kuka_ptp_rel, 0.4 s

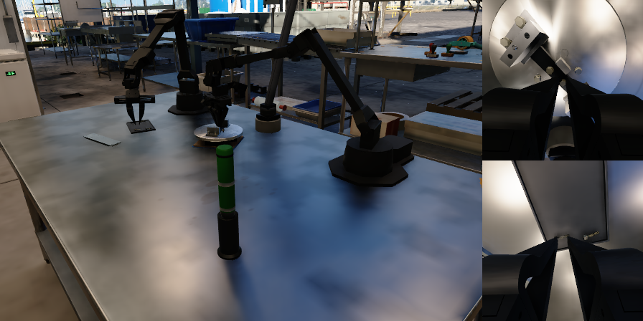R joints 22 8 118 -3 52 -38, 388 -342 38, 5 -2 -100, -88 46 -6, 12. L joints 72 38 64 1 80 60, 217 -24 65, -3 2 -100, -20 -98 -1, 8. Camera 915 945 438, -58 -71 -40, -77 64 -3

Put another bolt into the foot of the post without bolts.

R: PTP_REL {A1 -0.08, A2 0.00, A3 -0.17, A4 0.30, A5 0.51, A6 -16.14}
L: GRIP(0.0)
